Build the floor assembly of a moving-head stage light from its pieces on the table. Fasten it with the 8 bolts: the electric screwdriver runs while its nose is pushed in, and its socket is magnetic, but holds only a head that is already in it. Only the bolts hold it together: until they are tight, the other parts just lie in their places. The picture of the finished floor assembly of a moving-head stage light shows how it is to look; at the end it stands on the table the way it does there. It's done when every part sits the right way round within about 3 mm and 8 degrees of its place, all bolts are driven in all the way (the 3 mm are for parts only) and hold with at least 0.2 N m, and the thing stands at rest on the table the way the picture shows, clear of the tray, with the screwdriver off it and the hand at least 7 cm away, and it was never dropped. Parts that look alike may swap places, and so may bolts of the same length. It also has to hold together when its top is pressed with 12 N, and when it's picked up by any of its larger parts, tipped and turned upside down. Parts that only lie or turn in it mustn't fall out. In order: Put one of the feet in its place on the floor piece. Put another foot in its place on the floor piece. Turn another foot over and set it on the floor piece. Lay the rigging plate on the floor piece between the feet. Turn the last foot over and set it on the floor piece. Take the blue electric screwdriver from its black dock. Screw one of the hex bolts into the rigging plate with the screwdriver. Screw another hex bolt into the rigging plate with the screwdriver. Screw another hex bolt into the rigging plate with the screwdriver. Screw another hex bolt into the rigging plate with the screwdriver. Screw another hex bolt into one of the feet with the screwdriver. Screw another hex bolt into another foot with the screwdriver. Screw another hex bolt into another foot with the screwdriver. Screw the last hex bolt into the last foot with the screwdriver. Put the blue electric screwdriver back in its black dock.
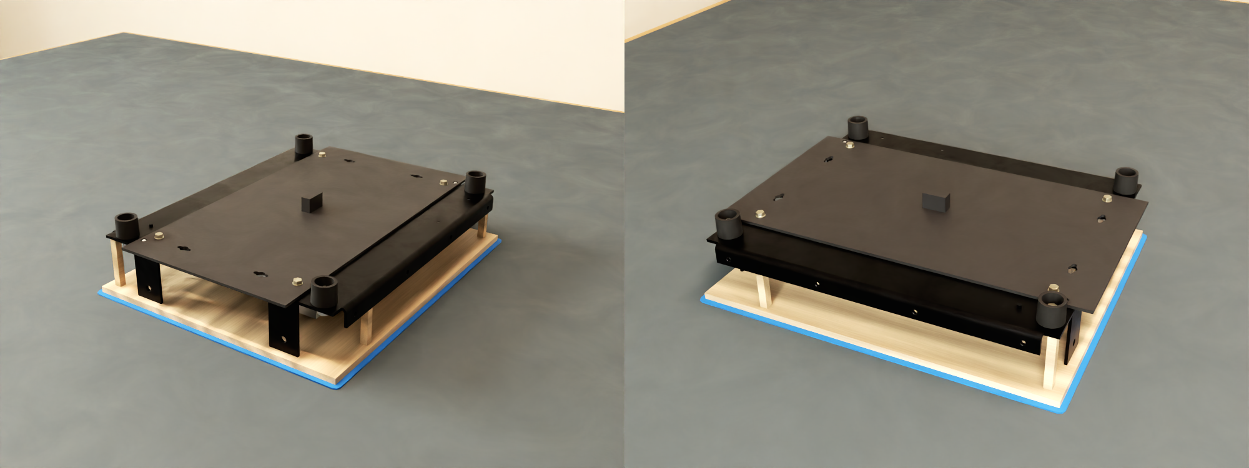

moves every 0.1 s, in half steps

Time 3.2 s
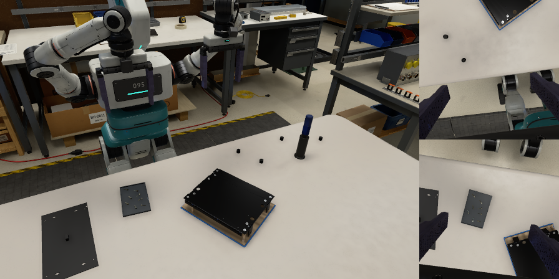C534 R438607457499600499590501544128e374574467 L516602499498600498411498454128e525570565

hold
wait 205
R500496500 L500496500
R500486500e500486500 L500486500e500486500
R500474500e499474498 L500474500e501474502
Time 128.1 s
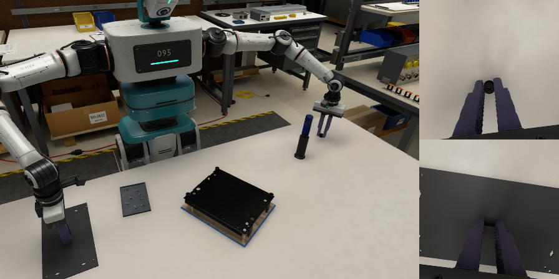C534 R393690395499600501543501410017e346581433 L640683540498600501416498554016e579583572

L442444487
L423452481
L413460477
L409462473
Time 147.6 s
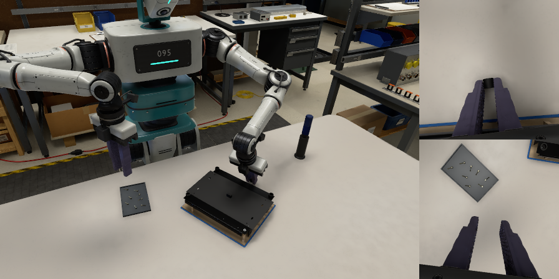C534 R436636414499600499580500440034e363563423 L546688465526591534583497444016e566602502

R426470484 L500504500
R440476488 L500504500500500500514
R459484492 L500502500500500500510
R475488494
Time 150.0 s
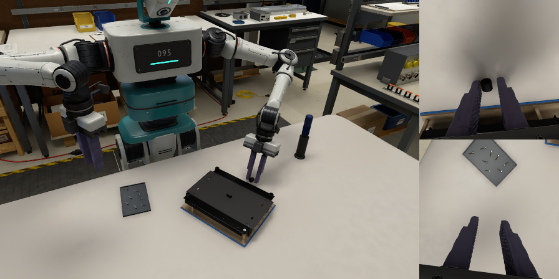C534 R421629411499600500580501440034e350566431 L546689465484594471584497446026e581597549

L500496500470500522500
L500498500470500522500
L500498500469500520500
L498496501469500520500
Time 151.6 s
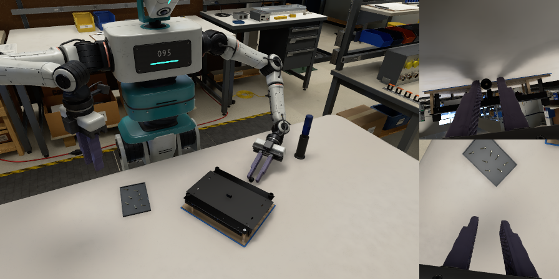C534 R421629411499600500580501440034e350566431 L546689466453542423585499447026e572610571

L498502501501500502474
hold
hold
hold
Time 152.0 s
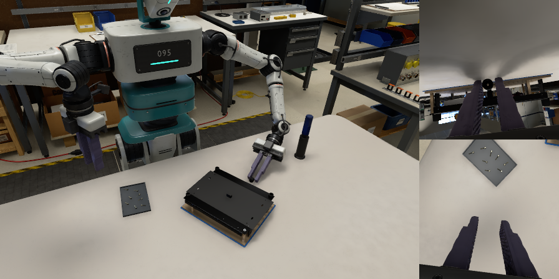C534 R421629411499600500580501440034e350566431 L546689466452542423585499447016e572610571

hold
hold
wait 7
L500492500
L500472500
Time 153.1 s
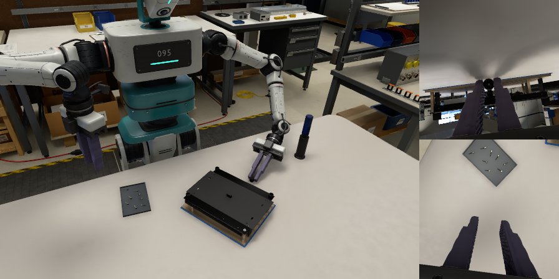C534 R421629411499600500580501440034e350566431 L546687466452542423585499447016e572609571

L499448498
L495430493
L493432486505502496500
L494454483517502489500
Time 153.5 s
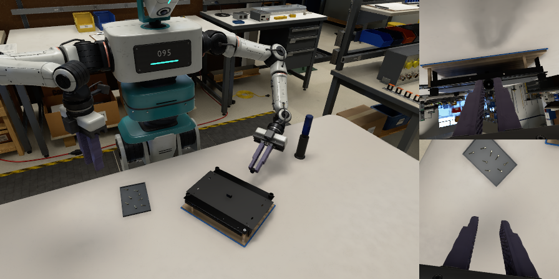C534 R421629411499600500580501440034e350566431 L545674464453546425585499447016e576599573

L495474481526500484500
L496484478525500482500
L497486475524500485500
L495488474526500484500
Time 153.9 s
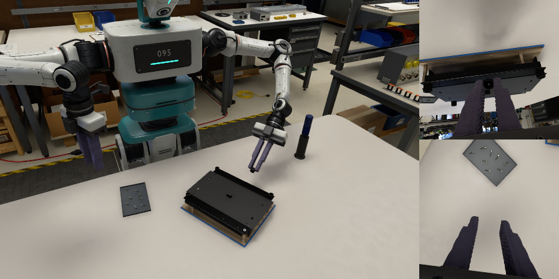C534 R421629411499600500580501440034e350566431 L544670459460565436584499446016e579592568

L494488472527500482500
L496488472531498480500
L497490469533498479500e510514428
L497492469530502478500
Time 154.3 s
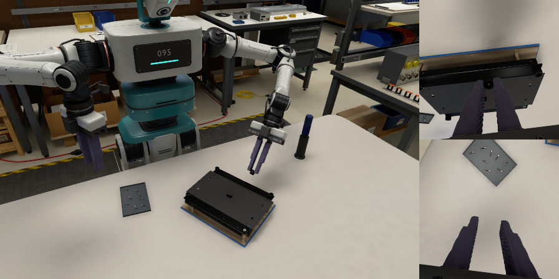C534 R421629411499600500580501440034e350566431 L543667452471583453584498446016e581595556

L496494472528508477500
L495496474525514476500
L496496476523518475500
L496498476522520477500
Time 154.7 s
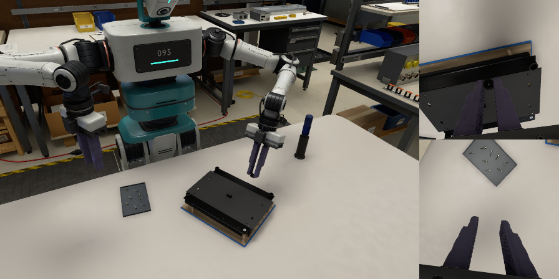C534 R421629411499600500580501440034e350566431 L542666447483595472577495436016e581598536

L496500476522522477500
L496502478522522477500
L497502475522520477500
L497502474522522477500
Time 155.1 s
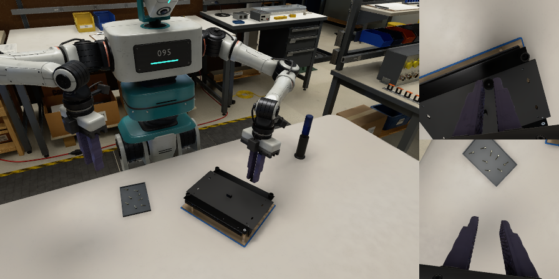C534 R421629411499600500580501440034e350565431 L542666441497599490564495423016e576597517

L497500474522522477500e461482412
L497500474519522476500
L496498472515524477500e459478430
Re501496502 L495498470511528479500
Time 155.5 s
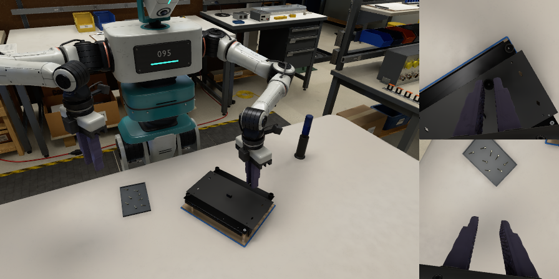C534 R421629411499600500580501440034e350566431 L541666435514599503548496412016e567593499

L495496468506532481500
L495498468504532482500
L496498465504532482500
L496498465504534482500
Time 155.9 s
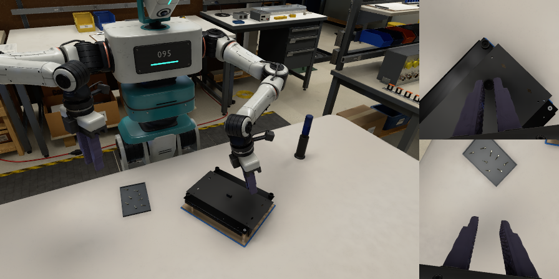C534 R421629411499600500580501440034e350565431 L540665428528596502524495403016e559591489

L496500465504534482500
L495500463502532482500
L495500463502532482500
L493500464503534484500
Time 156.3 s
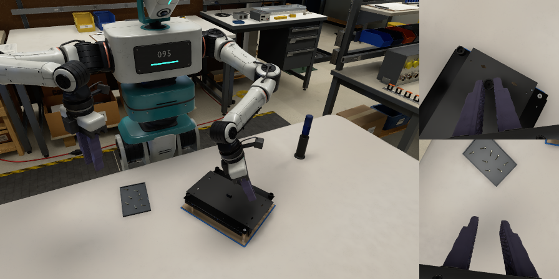C534 R421629411499600500580501440034e350565431 L540665420541591496499496400016e551590482

L491502463502536489500
L490504461500536494500
L489506459499538498500
L489508457500538500500
